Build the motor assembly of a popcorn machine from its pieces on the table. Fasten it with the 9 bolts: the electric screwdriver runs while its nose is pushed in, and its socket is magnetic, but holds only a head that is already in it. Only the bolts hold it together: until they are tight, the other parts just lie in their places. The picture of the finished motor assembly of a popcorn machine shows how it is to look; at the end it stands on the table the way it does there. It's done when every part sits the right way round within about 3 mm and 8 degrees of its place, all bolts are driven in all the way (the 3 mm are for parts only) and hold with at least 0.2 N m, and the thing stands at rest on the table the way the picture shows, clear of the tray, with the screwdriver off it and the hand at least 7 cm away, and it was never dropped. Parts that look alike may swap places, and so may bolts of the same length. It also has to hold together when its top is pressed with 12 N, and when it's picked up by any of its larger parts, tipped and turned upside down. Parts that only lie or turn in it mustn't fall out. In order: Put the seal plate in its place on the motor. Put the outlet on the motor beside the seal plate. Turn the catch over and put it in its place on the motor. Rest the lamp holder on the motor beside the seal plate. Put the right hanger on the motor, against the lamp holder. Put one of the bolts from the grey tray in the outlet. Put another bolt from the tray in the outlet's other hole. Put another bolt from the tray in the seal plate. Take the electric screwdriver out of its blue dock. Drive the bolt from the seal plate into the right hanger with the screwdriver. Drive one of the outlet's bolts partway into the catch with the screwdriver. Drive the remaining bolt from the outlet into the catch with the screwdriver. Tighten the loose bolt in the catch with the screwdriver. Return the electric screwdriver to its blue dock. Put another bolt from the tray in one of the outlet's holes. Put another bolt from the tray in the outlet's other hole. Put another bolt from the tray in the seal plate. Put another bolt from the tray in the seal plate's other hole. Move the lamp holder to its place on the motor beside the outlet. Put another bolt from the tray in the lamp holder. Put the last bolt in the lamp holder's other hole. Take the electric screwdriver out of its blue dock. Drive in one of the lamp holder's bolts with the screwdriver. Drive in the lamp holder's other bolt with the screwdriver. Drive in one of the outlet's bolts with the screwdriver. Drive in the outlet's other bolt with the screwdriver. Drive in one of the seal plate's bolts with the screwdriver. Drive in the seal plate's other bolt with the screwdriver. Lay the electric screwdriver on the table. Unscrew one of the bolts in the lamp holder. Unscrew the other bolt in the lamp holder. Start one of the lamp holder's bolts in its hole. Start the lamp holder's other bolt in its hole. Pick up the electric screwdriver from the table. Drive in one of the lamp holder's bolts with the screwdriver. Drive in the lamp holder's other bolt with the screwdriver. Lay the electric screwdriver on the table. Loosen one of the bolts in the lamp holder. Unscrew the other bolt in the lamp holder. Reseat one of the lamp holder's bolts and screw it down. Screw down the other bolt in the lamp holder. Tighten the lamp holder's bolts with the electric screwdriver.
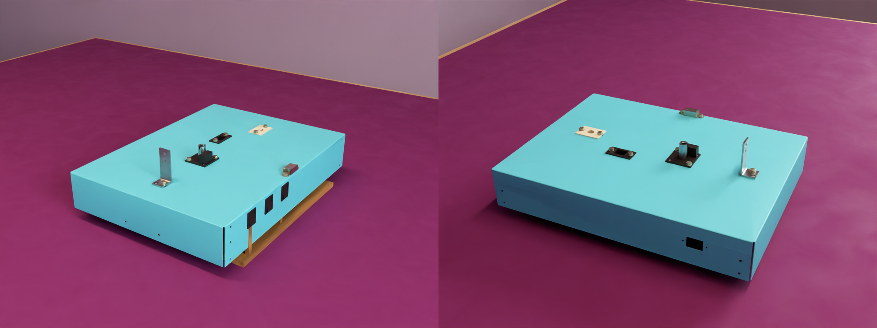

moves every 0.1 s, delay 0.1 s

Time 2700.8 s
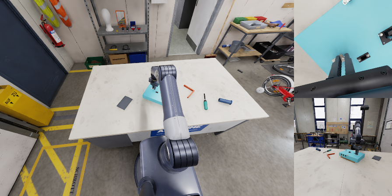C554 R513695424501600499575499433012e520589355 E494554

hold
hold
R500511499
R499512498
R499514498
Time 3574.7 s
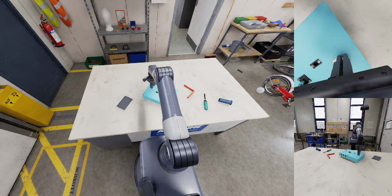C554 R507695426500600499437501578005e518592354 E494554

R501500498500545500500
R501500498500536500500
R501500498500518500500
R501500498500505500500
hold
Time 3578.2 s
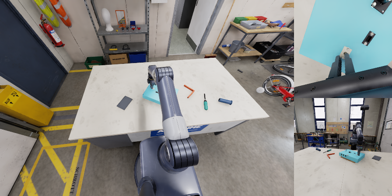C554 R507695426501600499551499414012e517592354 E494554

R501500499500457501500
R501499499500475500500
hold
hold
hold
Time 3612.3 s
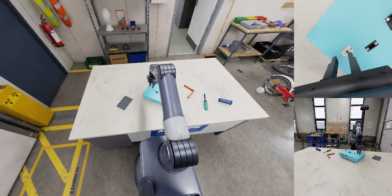C554 R510689424493600506555508417036e523583350 E494554

R500496499504526506500
R501496498503526506509
R500496498503526506500
R500495498504526506507
R499497497504527507500
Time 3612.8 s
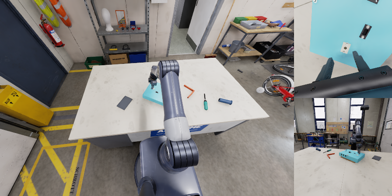C554 R506689426488598516512517402058e521579350 E494554

R499498498504527506503
R500498498504526506500
R501498498504526506500
R501499498503526506500
R500498499503526506500
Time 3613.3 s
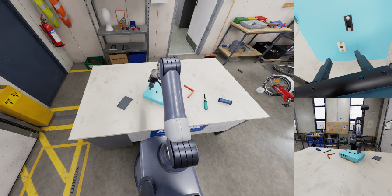C554 R506688425489595530455523413064e520573347 E494554

R501498498504526506500
R501499498504525506500
R501500498503524506500
R502500498503523505500
R502499498503521505500
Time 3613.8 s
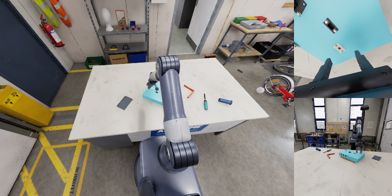C554 R507688425496591540419521445064e518571345 E494554

R501499498503520505500
R501499498503519504500
R501500498503519504500
R502500498503519504500
R502501498502519504500
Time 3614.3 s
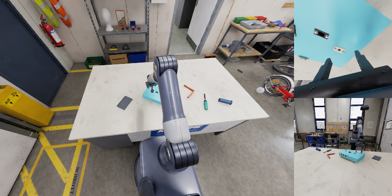C554 R507688424504589545404516476064e515570345 E494554

R501501497502519505500
R501501497503520505500
R502501497504521505500
R501502497504523505500
R501504497503525506500
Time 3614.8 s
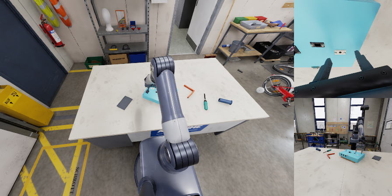C554 R508690423515587546402507520064e511572345 E494554

R502505497503525506500
R502504497503517504500
hold
hold
R501499499500500500500
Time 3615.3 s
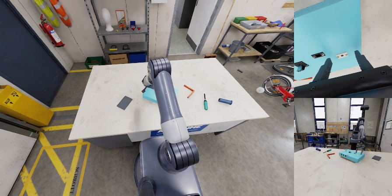C554 R508691422522587545410500543064e509574345 E494554

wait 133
R501498500
R501489499500501501500
R504479497499502501500
R517477490498508504500
R531481484496515508503
R541485479495519511500
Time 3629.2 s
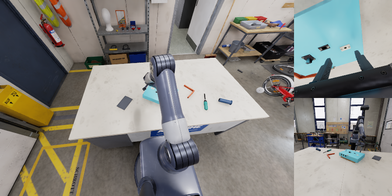C554 R515683418521589539416496554067e514565341 E494554

R545489478494522513494
R544492479494523515500
R542494480495523515495
R540495479496522515500
R537496479496522516500
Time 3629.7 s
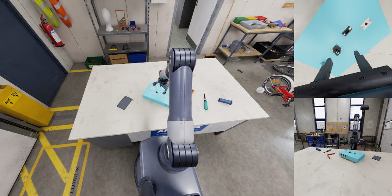C554 R538679407508597523449484585060e532558337 E494554

R536498481497523517500
R536499483499523517500
R534500485500522516503
R532500487500522517500
R532500487501522517500
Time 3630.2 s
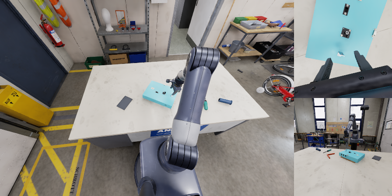C554 R555678399488597522491477597063e546556334 E494554

R532499487502522516495
R532498487503522516500
R531498487505522517500
R532499488506522516500
R534499489506523515500
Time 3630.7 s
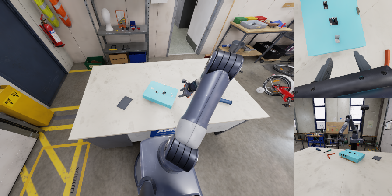C554 R576679388469587539544477587058e568559323 E494554

R534499488506523515500
R534500487507523514500
R535501488508523513500
R537503489508524512500
R538505489508523511500
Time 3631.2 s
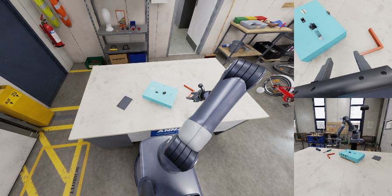C553 R594679383470573561579483559058e581562317 E494554

R540506488509524511500
R541508487510525509500
R541510487510525508500
R544515487509525507500
R547518487509525505500
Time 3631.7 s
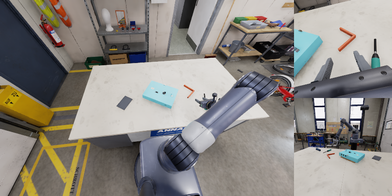C553 R619685376495555584599495509058e597574309 E494554

R544521487508522504500
R539523488506519502500
R529523491504514501500
R519523495503510501500
R511521500
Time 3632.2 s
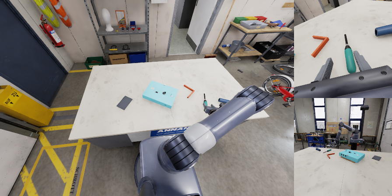C553 R639698371520546586597501477058e606590307 E494554

R504516504
R500508504
R499502502
R499500500
hold
hold
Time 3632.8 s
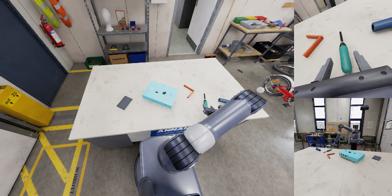C553 R640703372521546586597500476058e607594309 E494554

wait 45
R500500500
R501502502500501500500
R501503503
R501503504
R501503503
R500503503
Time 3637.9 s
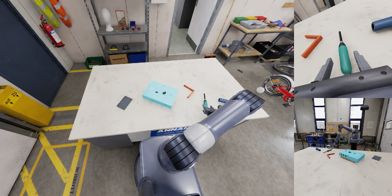C553 R641704373522546586597500475058e607597310 E494554

R500502503
R501502503
R501503503
R500503503
R500503503
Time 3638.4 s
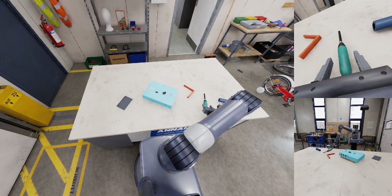C553 R641706375522546586597500475058e607599311 E494554

R501503504
R501503504
R501503504
R500502504
R500502504
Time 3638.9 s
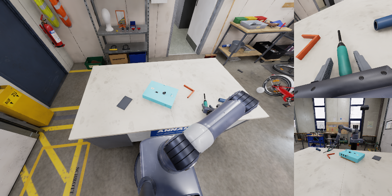C553 R642708377522546586597501475058e607601312 E494554

R500502503
R500502503
R501503504
R501503504
R500502502
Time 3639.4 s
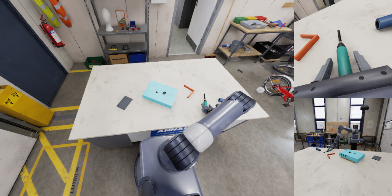C553 R642710380522546586597500475058e606603314 E494554

hold
hold
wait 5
R500499499500500500460
R500499499500500500460
R499499500500500500460
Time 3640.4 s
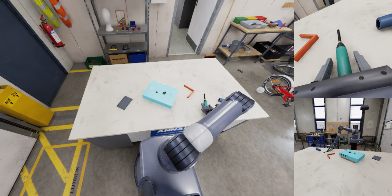C553 R643710380522546586597501475051e607604314 E494554

R499500500500500500460
R499500499500500500463
R500500499
hold
hold
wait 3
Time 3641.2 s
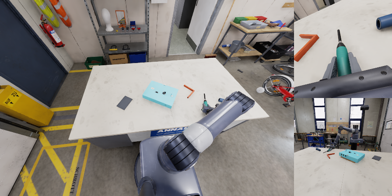C553 R642710380522546586597501475031e607604314 E494554

hold
hold
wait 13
R499495499
R500485499
R500473500501499498500
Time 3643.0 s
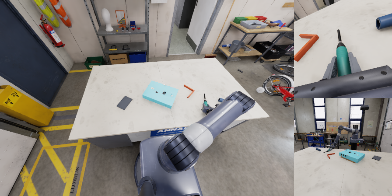C554 R642709380522546586597501475031e606603313 E494554

R500467499500497495500
R500469500499493490500
R500476502498488483500
R499484503498485479500
R499487503498484478500
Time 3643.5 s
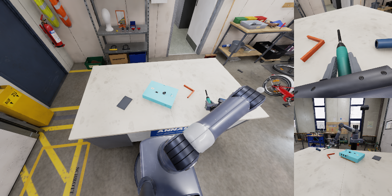C553 R642695381518544588597477492031e605591311 E494554

R499488502498484478500
R499489502498484478500
R498490502498484478500
R499490502499484478500
R499490502500485477500
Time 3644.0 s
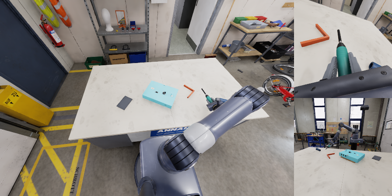C553 R642690382510542590580443519031e605589309 E494554

R498490502500485477500
R498491502499484478500
R499491502499484478500
R499491502500485478500
R498491502501485477500
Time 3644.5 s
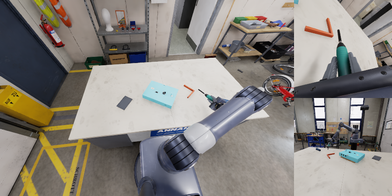C553 R642686383500542591539416538031e605588308 E494554

R499492502501485477500
R499492502501484478500
R498492502501484478500
R499492501501485478500
R499492501501485478500
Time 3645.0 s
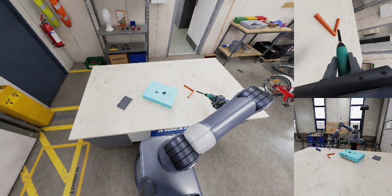C553 R641682385491542590488410541031e605587307 E494554

R499493501501485478500
R499493501502484478500
R500492502502484478500
R500493502502484478500
R499492502503484478500
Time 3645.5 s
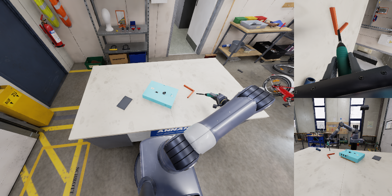C553 R641678386482546587437427525031e605586307 E494554

R499492501503484478500
R500492501503484478500
R500492501502483479500
R500492502503483479500
R500492502503484479500
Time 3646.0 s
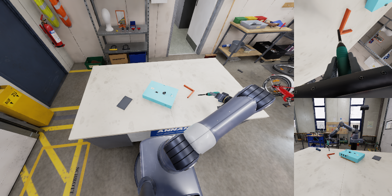C553 R642675387475551583409459497031e604585307 E494554

R500493501503484479500
R500493501503483479500
R500496502503482479500
R500501502503485483500
R499509501502492492500
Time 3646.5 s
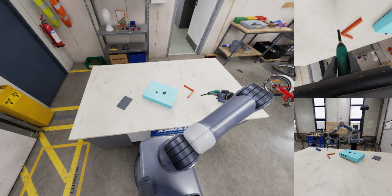C553 R642673388470557577406497466031e604586308 E494554

R499511501501498497500
R499506500
hold
R500498499
hold
hold
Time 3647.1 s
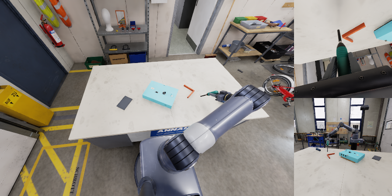C553 R642677388470557577407499464031e604588309 E494554

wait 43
R499499499
R499502499
R498504499
R498504499
R499504499
R499504500
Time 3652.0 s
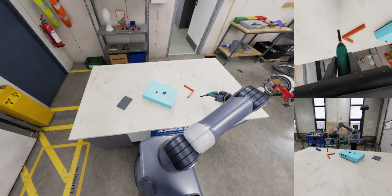C554 R642679388470557577407499464031e605589309 E494554

R499503500
R499502499
R499501499
R500500499
R500501500
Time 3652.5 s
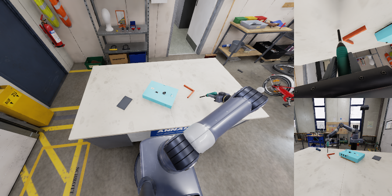C554 R642681388470557577407499464031e605591310 E494554

R499501499
R498501499
R499501499
R499501499
R500501499
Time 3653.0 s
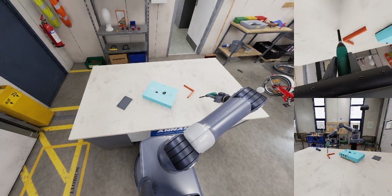C553 R642682389470557577407499464031e606592310 E494554

hold
R499498499
hold
R499498500
hold
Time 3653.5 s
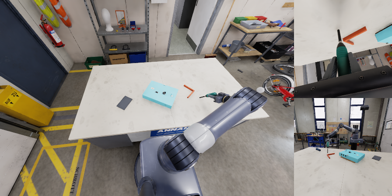C553 R642682388470557577407499464031e606592310 E494554

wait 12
R499499499500500500507
hold
hold
hold
hold
R500499498
R500500497
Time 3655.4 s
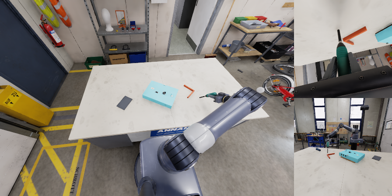C553 R642682388470557577407499464031e606592310 E494554

R500501495
R501502494
R501503494
R501503495
R501503495
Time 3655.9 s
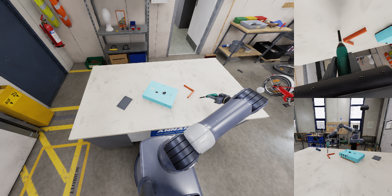C553 R643683386470556577407499464031e607593308 E494554

R500504495
R500503495
R500503495
R501503495
R501503496
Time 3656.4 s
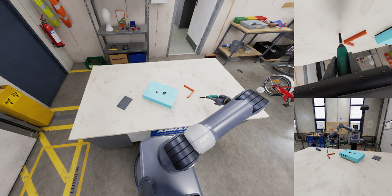C553 R644685384470556577407499465031e608594307 E494554

R500502496
R500503496
R500503496
R501504496
R501504496
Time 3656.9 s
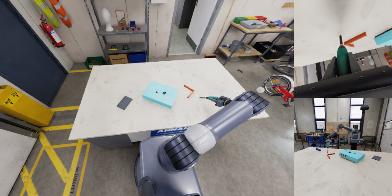C553 R644686382470556577407499464031e608595307 E494554

R500505496
R500504495
R501504495
R501504495
R501504495
